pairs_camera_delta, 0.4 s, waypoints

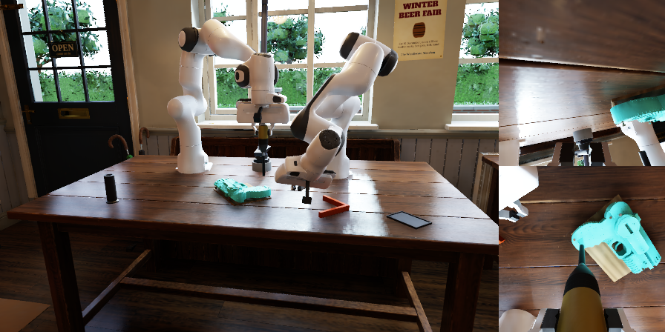R 53 -130 1314, 2 96 27, -97 -4 24, 36. L 175 80 1269, -25 58 77, -97 -13 -21, 12. Camera 474, -2 -97 -25

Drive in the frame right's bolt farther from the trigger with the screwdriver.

R: position x=+17 y=+18 z=+2 rotation rx=-0.4 ry=-1.2 rz=-0.7 grip=-10 | L: position x=+0 y=+0 z=+0
